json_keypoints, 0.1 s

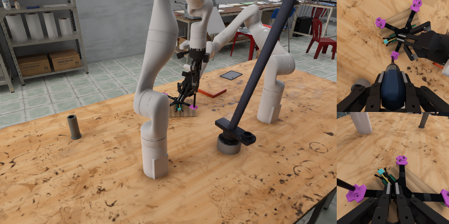R 375 -22 833, -23 73 -64, 95 30 0, 8. L 286 -37 977, -1 1 -100, 59 -81 -1, 34. Camera -542 664 1433, 72 -47 -52, -55 -84 0
{"right": {"points": [402.6, -110.2, 910.3, 361.7, -26.5, 833.3, 388.4, -18.2, 833.3]}, "left": {"points": [287.4, -37.3, 1096.8, 302.2, -58.3, 976.5, 270.6, -14.8, 977.1]}}

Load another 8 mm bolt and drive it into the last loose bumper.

{"right": {"points": [402.4, -110.0, 908.0, 361.1, -26.5, 831.0, 388.8, -17.9, 831.0]}, "left": {"points": [286.4, -36.7, 1090.0, 298.5, -53.8, 969.8, 272.6, -18.1, 970.2]}}
